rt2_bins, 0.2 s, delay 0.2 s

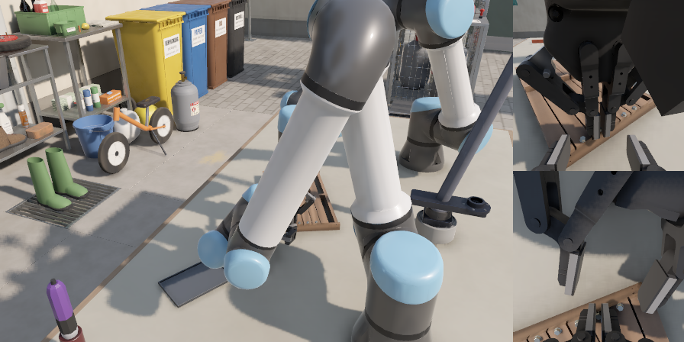R 357 133 812, 1 0 -100, 100 4 1, 5. L 368 179 810, -19 -92 -34, -98 20 0, 54. Camera 72 1046 1454, 34 -82 -47, -93 -38 -2

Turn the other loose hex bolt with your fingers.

0 128 128 128 128 128 128 255 128 128 128 128 128 128 93
